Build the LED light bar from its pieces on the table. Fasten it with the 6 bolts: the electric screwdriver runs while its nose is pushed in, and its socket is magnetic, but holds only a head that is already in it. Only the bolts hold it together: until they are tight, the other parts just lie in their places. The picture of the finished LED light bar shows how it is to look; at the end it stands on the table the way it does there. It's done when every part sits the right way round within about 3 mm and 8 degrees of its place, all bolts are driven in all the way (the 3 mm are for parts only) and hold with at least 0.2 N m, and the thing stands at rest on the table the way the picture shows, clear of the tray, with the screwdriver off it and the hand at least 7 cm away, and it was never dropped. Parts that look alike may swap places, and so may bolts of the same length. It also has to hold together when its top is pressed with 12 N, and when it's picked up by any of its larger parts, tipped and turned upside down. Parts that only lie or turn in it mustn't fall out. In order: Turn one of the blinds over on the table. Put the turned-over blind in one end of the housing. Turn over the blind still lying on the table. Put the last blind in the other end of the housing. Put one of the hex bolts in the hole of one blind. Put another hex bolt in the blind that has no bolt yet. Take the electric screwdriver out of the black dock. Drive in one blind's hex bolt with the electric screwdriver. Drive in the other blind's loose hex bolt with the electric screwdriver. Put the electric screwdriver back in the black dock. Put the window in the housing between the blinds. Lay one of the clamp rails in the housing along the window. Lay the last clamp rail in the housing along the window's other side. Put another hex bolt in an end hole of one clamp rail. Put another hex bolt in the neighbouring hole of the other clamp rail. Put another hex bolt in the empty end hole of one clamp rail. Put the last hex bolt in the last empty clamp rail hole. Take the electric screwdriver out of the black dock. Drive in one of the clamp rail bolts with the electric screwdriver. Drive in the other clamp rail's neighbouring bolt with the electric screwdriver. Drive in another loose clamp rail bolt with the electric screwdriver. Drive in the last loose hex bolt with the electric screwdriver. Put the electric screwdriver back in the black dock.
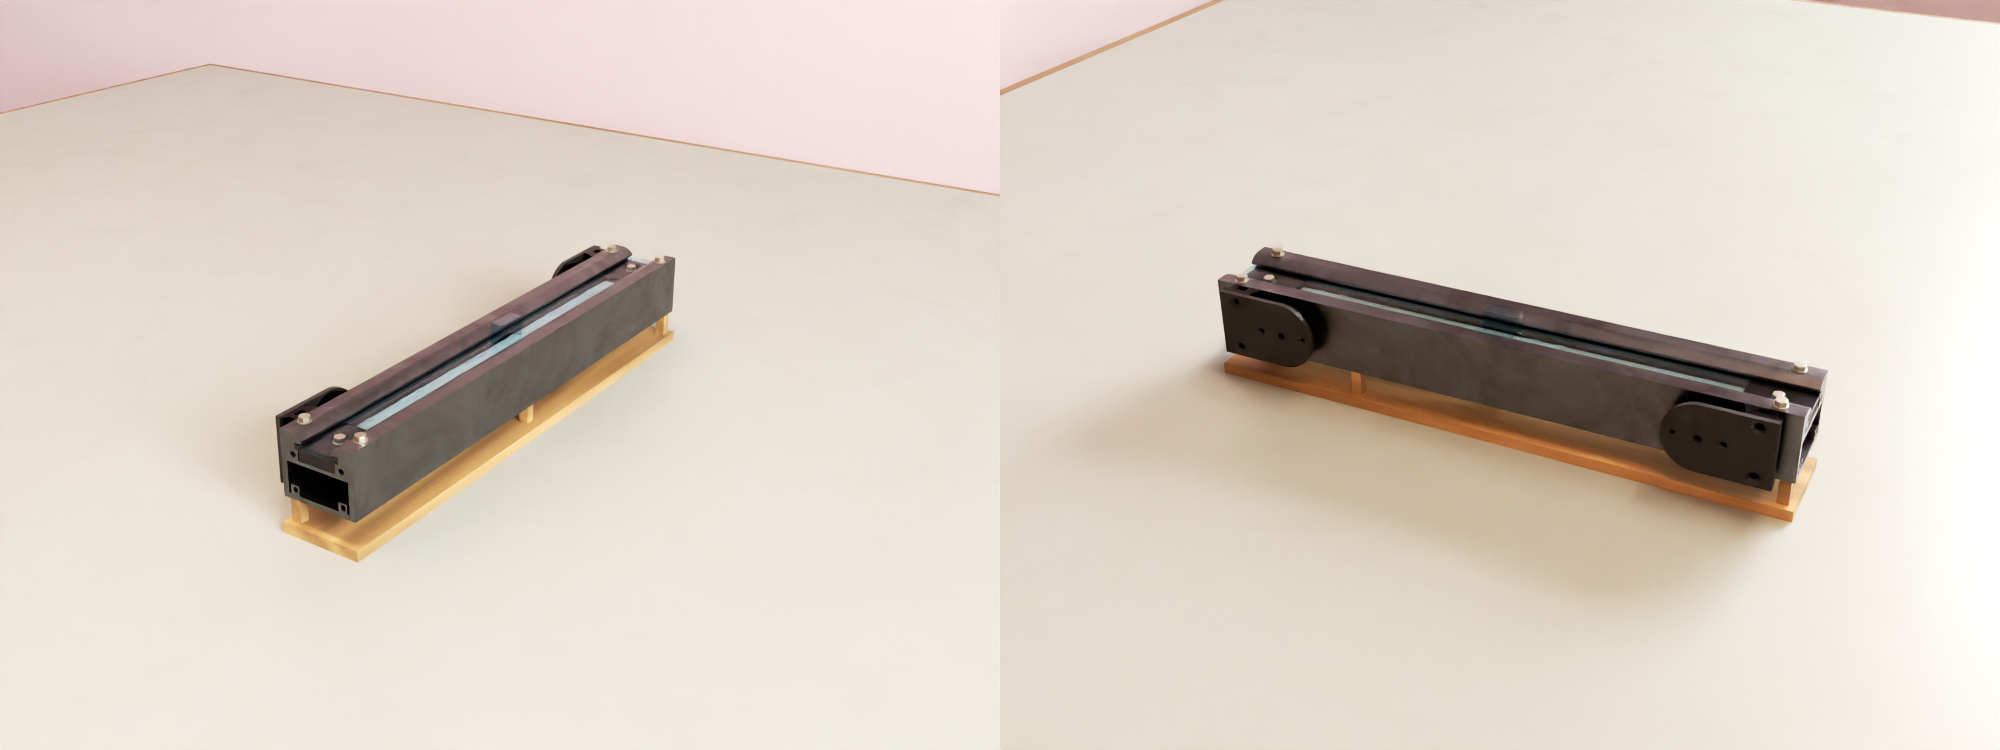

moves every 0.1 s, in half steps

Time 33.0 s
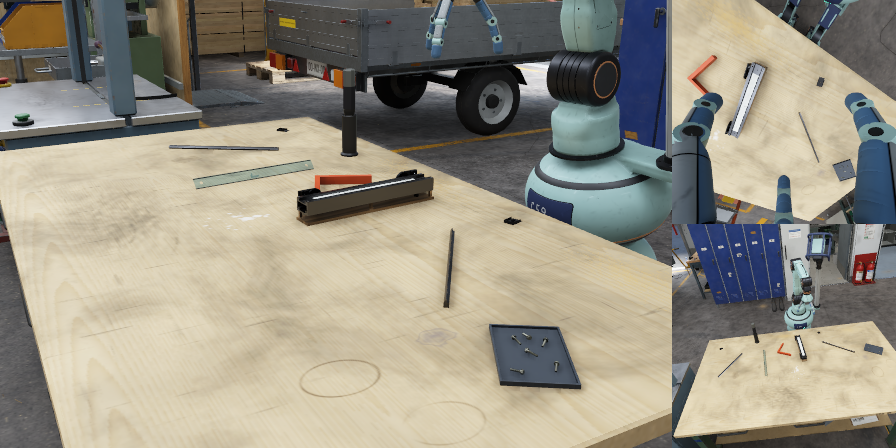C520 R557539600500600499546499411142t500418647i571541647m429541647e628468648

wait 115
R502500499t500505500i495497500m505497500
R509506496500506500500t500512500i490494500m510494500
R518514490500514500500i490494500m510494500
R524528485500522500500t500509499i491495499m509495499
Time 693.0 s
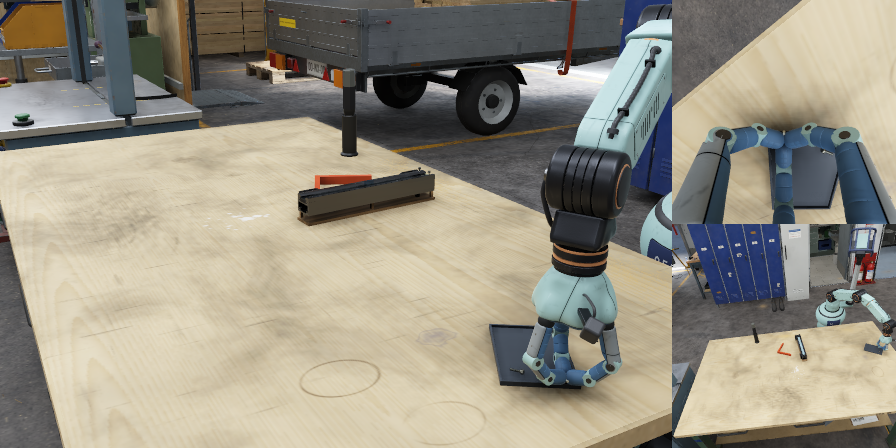C520 R568619435499600499419500559001t500491632i508504632m493504632e618527501

Ri499499500
hold
hold
hold
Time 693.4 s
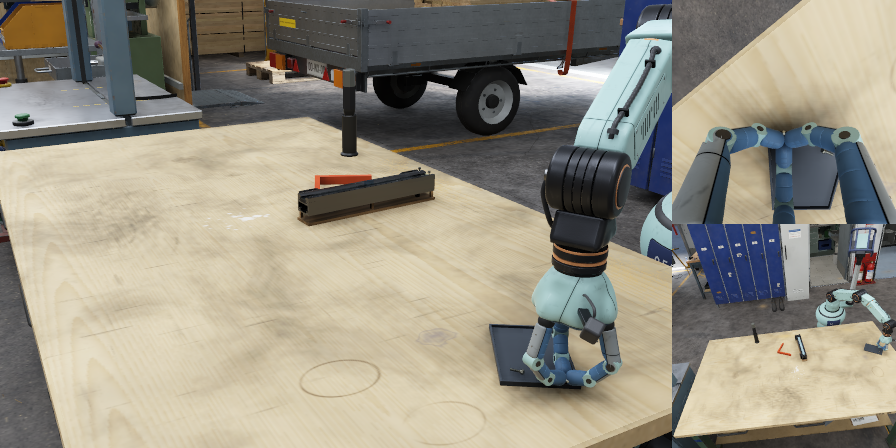C520 R568620435499600499419500559001t500491631i508505632m493504632e618527501

Ri498498499
hold
hold
Rt500501500i499499499m501499500
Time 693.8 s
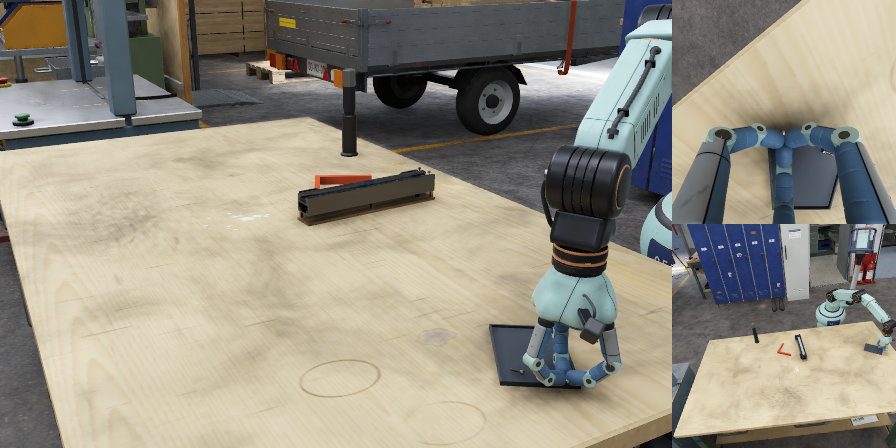C520 R568620435499600499419500559001t500491632i508504633m493504632e618527501

Rt500501500i499500500m500499500
Rt500498500i501501500m499501500
Rt500497500i503501500m498502500
hold
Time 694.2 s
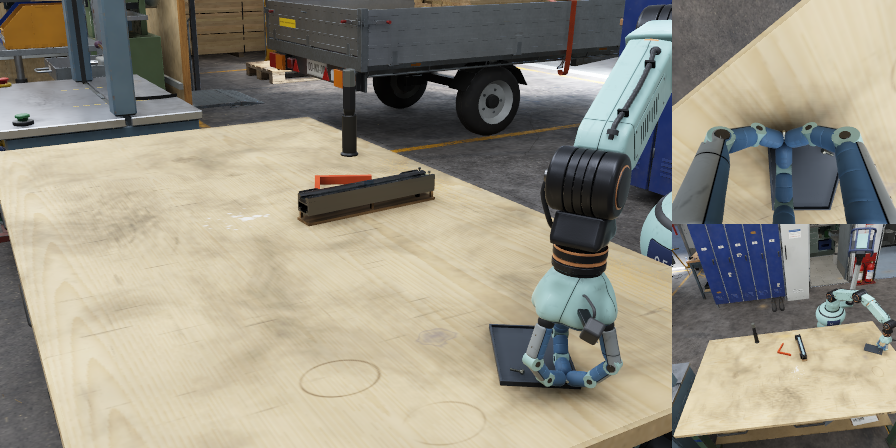C520 R568620435499600499419500559004t500490632i509505632m492505632e618527501

Rt500499500i502501500m498501500
R499498498t500499500
R499500494
R499500492t500499501m499501501
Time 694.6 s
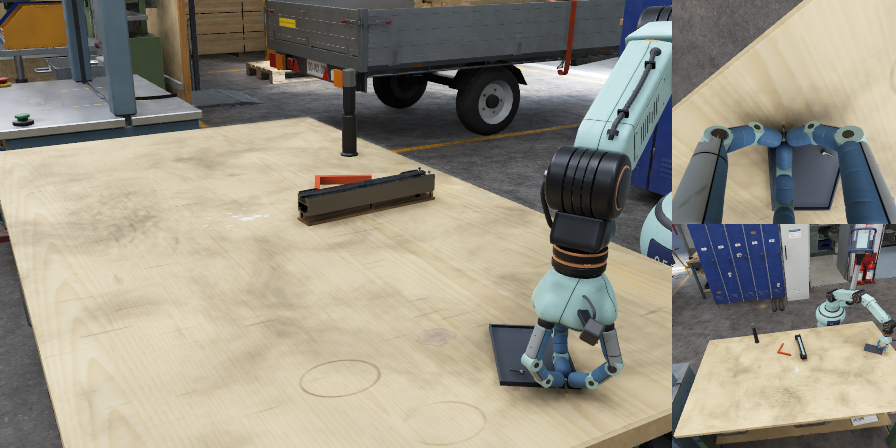C520 R568620435499600499419500559008t500488632i511506632m490506632e618528500

hold
hold
R501500502m499500500
hold
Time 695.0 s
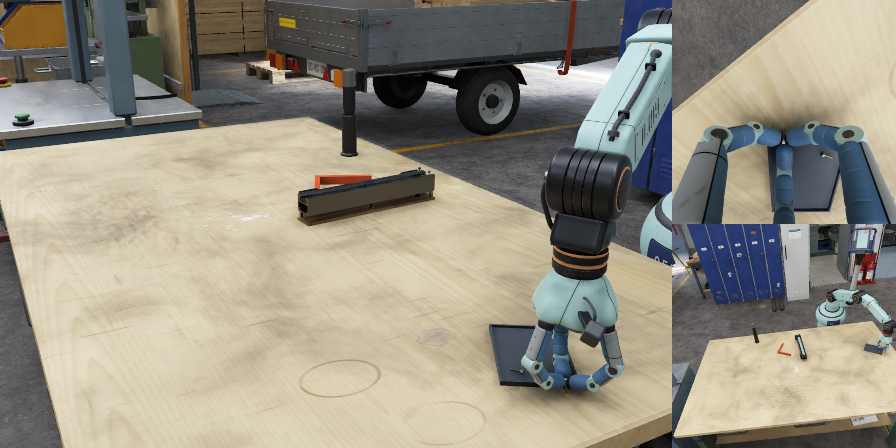C520 R568620434499600499419500559009t500487633i511506632m490506633e618528500

R499500503
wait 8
R502502499
hold
R502502499
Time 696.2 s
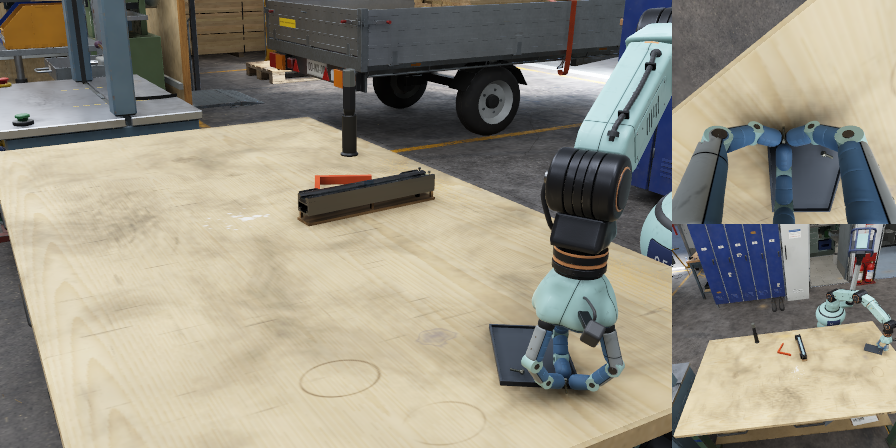C520 R568620434499600499419500559008t500488632i511506632m489506632e618528500

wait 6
R503500501t500499500i500501500
Rt500498500
R500500500t500498501
Rt500499501
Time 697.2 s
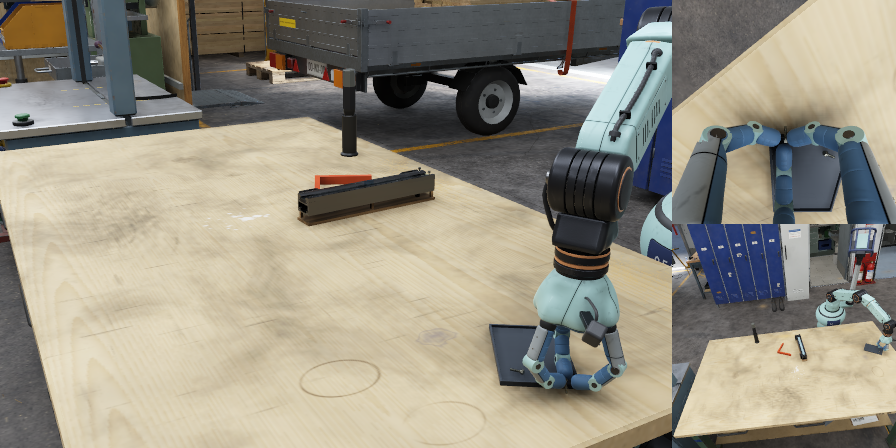C520 R569620435499600499419500559010t500487632i511507632m489506632e618528500

hold
Rt500501500
hold
R499498498
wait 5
Rt500505500i496497500m504498500
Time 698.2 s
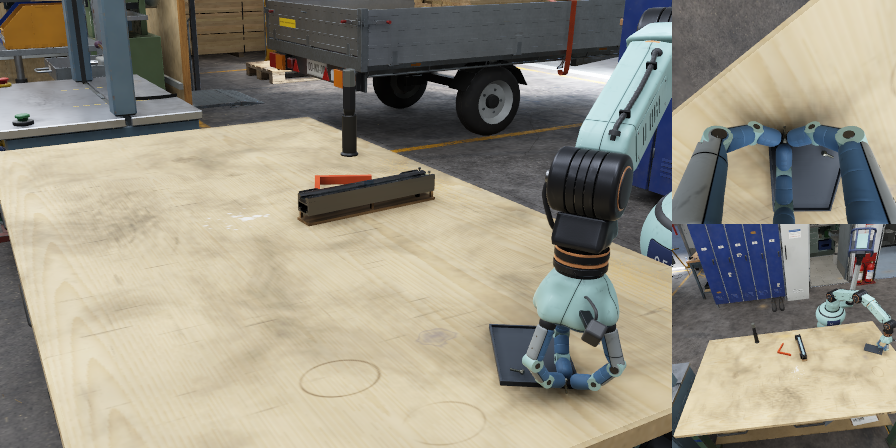C520 R569620434499600499419500559009t500488632i511507632m489506632e618528500

hold
Rt500505500i496497500m504498500
Rt500505500i496497500m504498500
Rt500501499i498499498m502499498
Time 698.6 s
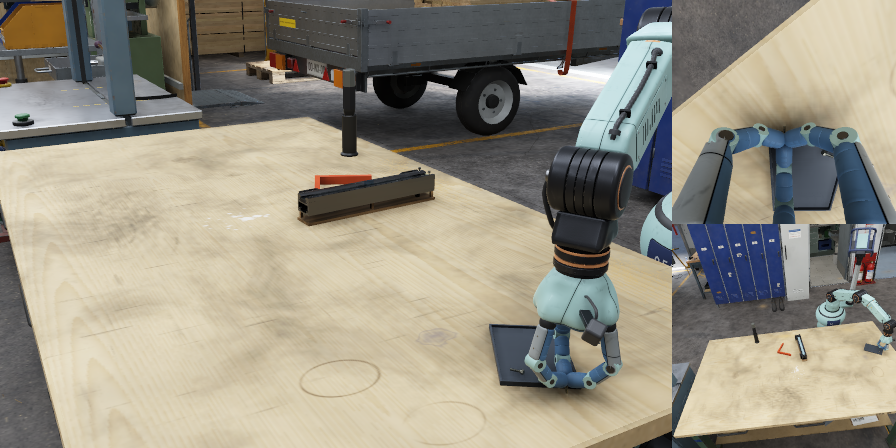C520 R569619434499600499419500559000t500493633i507504633m492505634e618528500

Rt500501498i497499497m503498497
hold
hold
Ri498499499
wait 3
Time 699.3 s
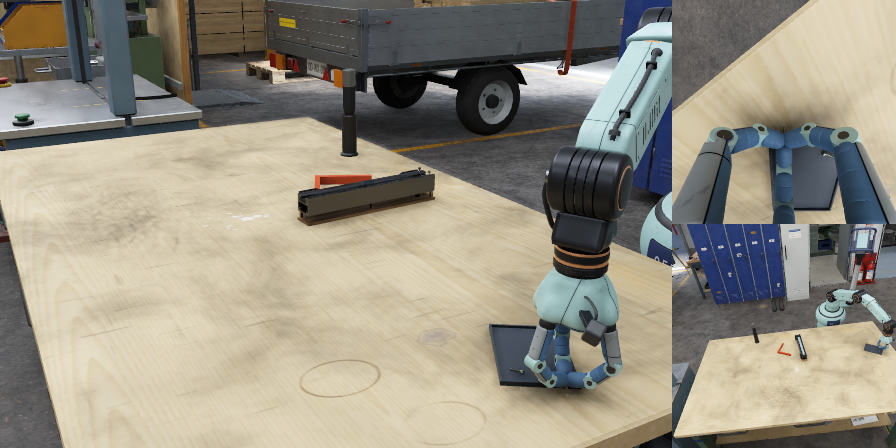C520 R569620434499600499419500559001t500492632i507504632m492504633e618528500

R500498500i497499498m504498497
R500494500
R500492500
R501490502
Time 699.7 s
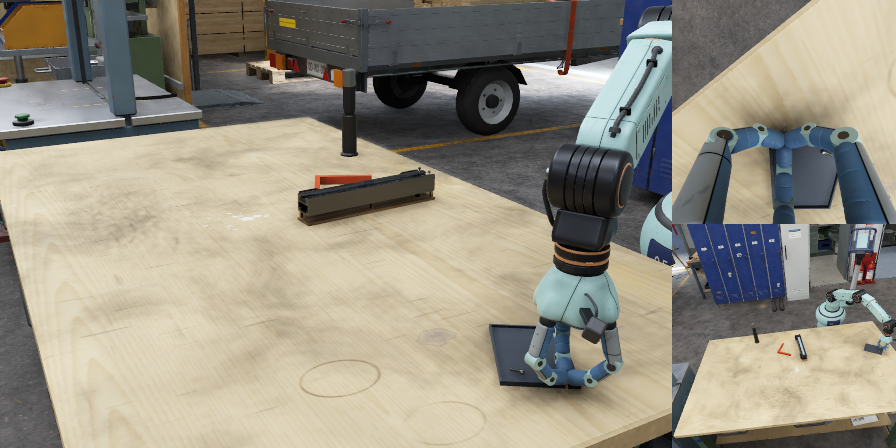C520 R568619434499600499419500559001t500492632i507504632m492504633e618527500

R501488502504492498500
R501488502508476499500
R503492503511456500500
R505496507516438502500
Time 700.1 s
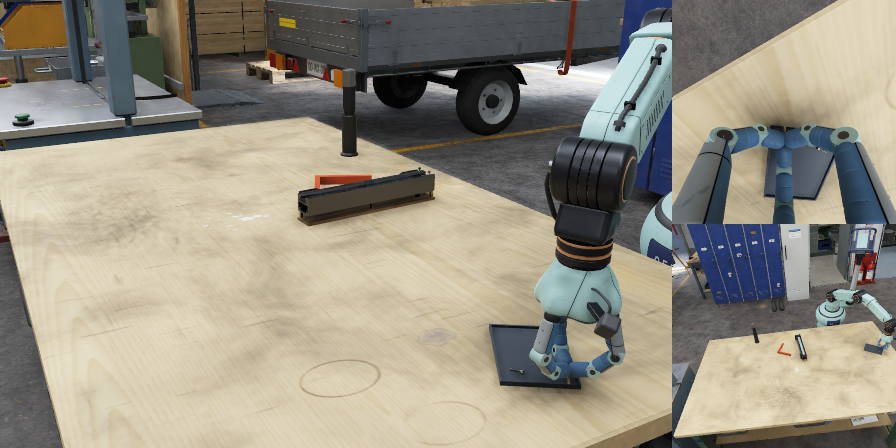C520 R569616435499600504410498543001t500492632i507504632m492504633e619528499

R506498508519430505500
R507502510518428507500m504498496
R506506508514442507500
R503506507509462505500
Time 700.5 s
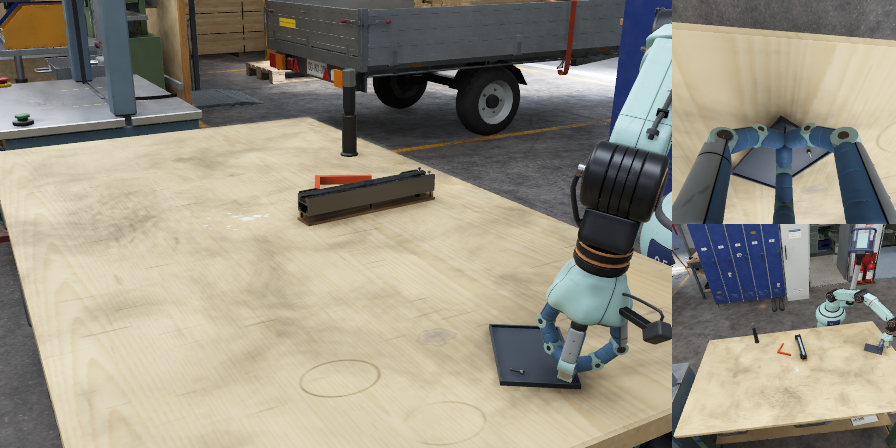C520 R570617437490599514401491493001t500492632i507504632m492504632e622528497

R500508504506480504500
R499508503m503498498
R500508500500498500500
R503506497
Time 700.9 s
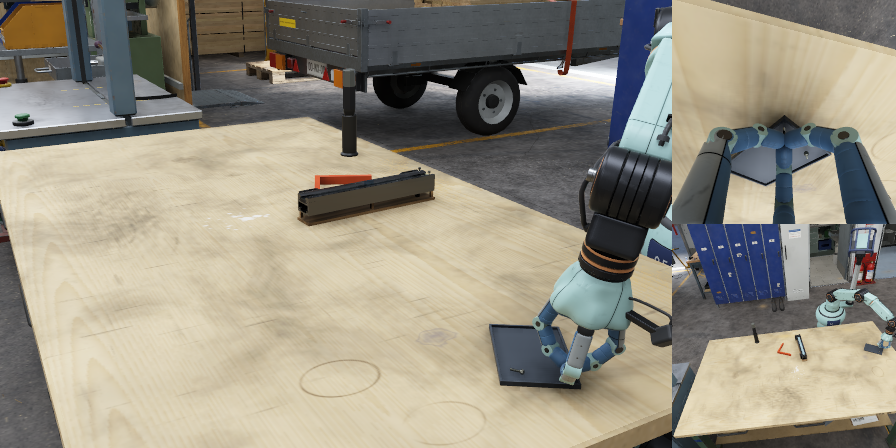C520 R570618438487598515402489484000t500492632i507504632m493504631e623527497

R504504494499500498500
R505502491496502495500
R506502493492502492500
R505502496489500490500m502499500
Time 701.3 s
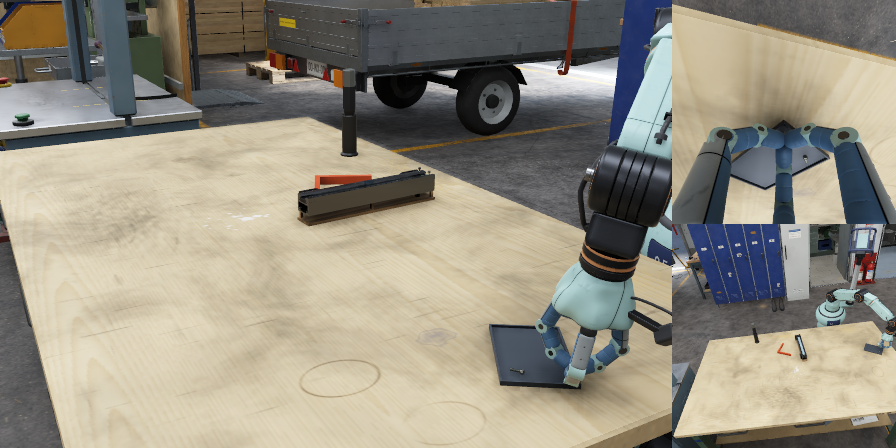C520 R571618436489599512402491484000t500492632i507504632m493504631e622527497

R504500498486500488500
R501500497484502489500
R501500497487502490500t500502499
R503498497490500491500
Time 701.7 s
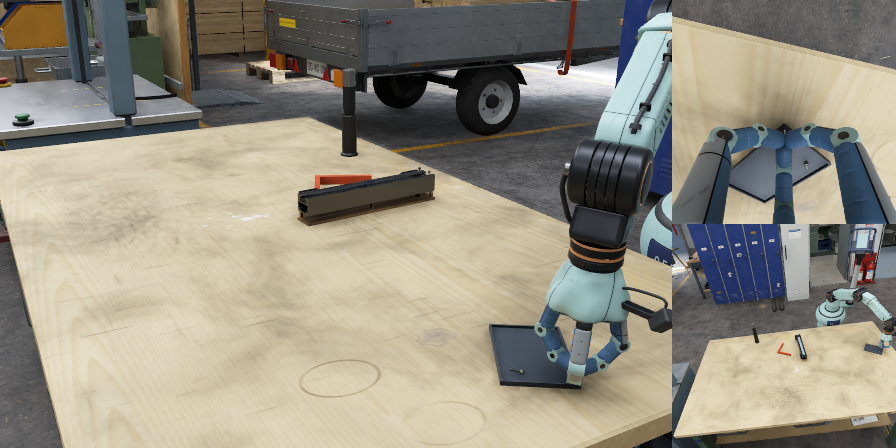C520 R572617436497600502401498485000t500492632i507504632m493504631e620524500

R501498497493500494500i497498498
hold
hold
R501498502
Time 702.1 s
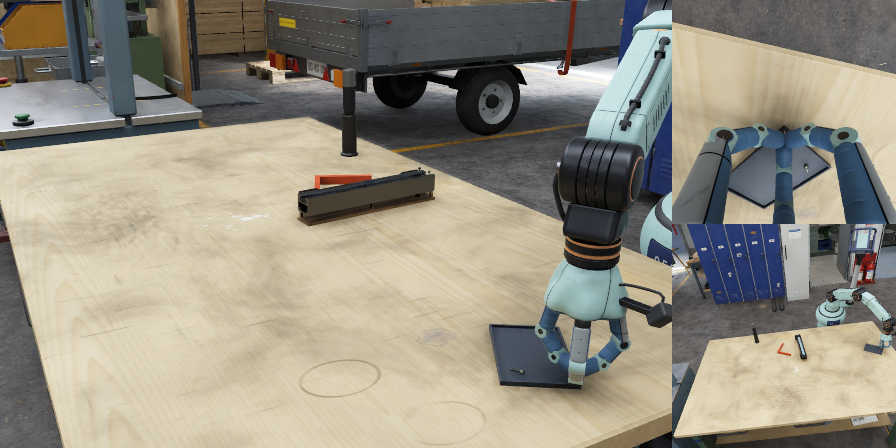C520 R572617435500600499401500485000t500492632i507504632m494504631e620524501

R500494504
R496488506
R495484509
R493482509m501499500
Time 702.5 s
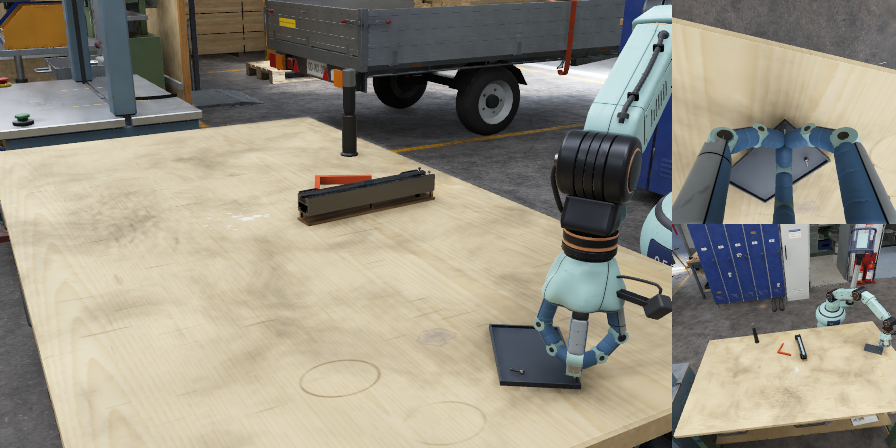C520 R571615436500600499401499485000t500492632i507504632m494504631e620522502

R492484508
Ri497497498
hold
Rt500502498
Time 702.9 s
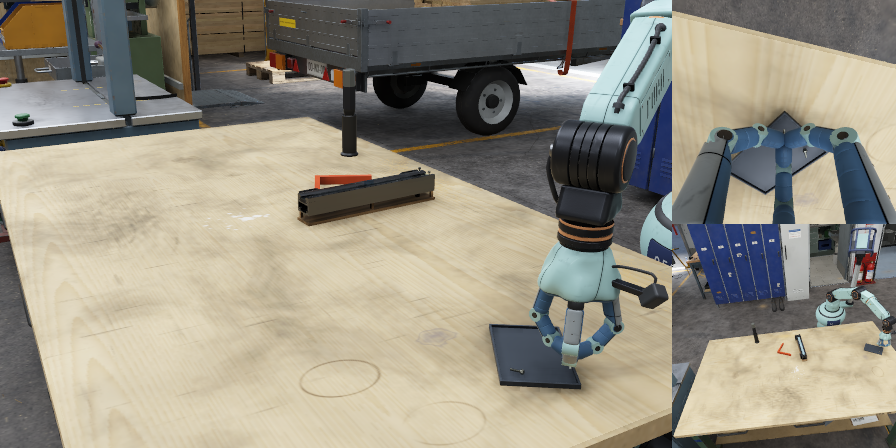C520 R570613438500600499401500485000t500492632i507504632m494503632e620521503

hold
hold
hold
Rm501500500
Ri498497497
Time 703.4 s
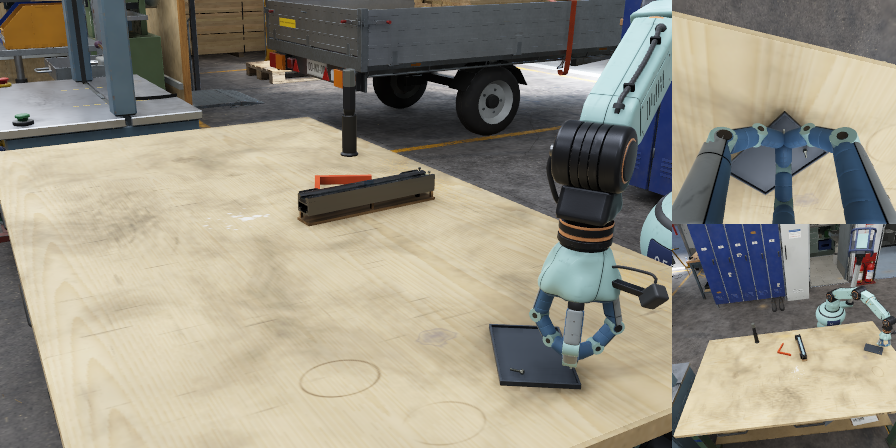C520 R570613438500600499401500485000t500492632i507504632m493503632e620521503

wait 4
Rt500503498
hold
hold
hold
Rm500501500
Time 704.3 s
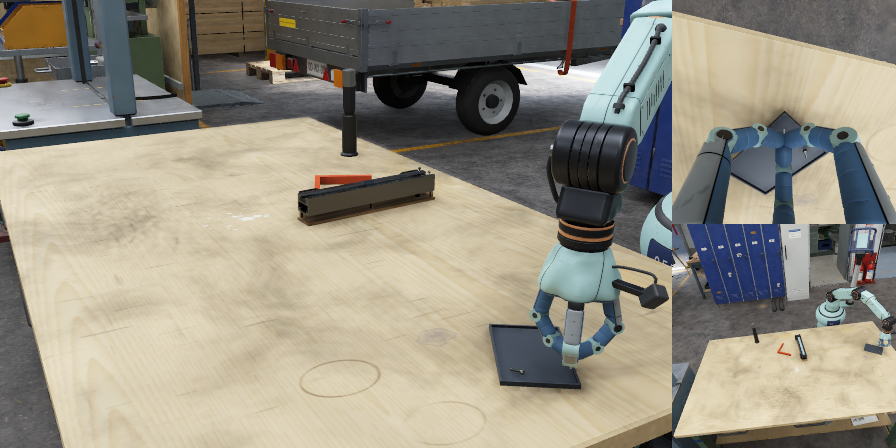C520 R570613438500600499401500485000t500492632i507504632m494503632e620521503

hold
hold
Rm500500501
Ri497496497
